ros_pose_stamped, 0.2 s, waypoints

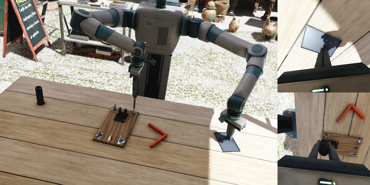R 505 -46 165, 0 1 -100, 100 -6 0, 33. L 580 515 17, -17 15 -97, -66 -75 0, 2. Base. Camera 1760 149 982, -83 -12 -54, -19 98 8
right_pose: {position: {x: 0.5048, y: -0.0459, z: 0.1650}, orientation: {x: -0.729, y: -0.684, z: -0.004, w: 0.004}}
right_gripper: {position: 0.0327}
left_pose: {position: {x: 0.5800, y: 0.5153, z: 0.0174}, orientation: {x: -0.930, y: 0.350, z: 0.107, w: 0.039}}
left_gripper: {position: 0.0016}
base: {forward: 0.0000, left: 0.0000, turn_left: 0.000}

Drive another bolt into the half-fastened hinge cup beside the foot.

right_pose: {position: {x: 0.5048, y: -0.0459, z: 0.1590}, orientation: {x: -0.729, y: -0.684, z: -0.003, w: 0.007}}
right_gripper: {position: 0.0227}
left_pose: {position: {x: 0.5797, y: 0.5152, z: 0.0160}, orientation: {x: -0.933, y: 0.342, z: 0.107, w: 0.038}}
left_gripper: {position: 0.0000}
base: {forward: -0.0002, left: 0.0001, turn_left: 0.000}
